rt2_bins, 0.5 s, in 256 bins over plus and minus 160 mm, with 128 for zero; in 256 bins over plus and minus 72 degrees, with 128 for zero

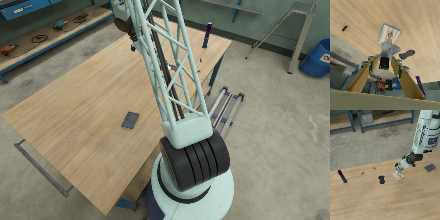R 484 -545 186, -42 -34 -84, 64 -77 -1, 52. Base. Camera 19 149 825, 31 -49 -81, -84 -54 0

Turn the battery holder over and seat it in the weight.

0 122 124 133 143 110 132 180 128 128 128
